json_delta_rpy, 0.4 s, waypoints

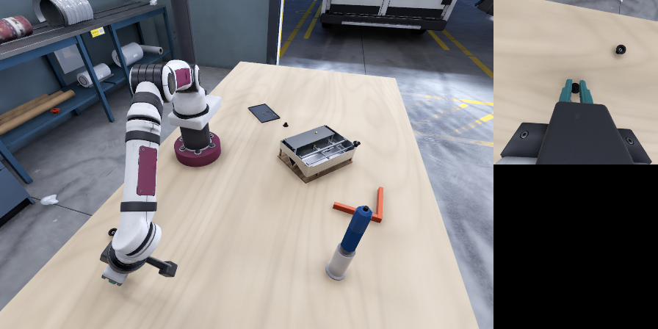R 43 -496 37, -51 -1 -86, -5 100 2, 14. Camera 400 -648 591, -23 71 -66, 95 30 0

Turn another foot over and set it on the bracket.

{"arm": {"position": {"x": 26.2, "y": 38.3, "z": 8.5}, "rotation": {"roll": 3.5, "pitch": -27.8, "yaw": 2.4}, "grip": 0.13}}
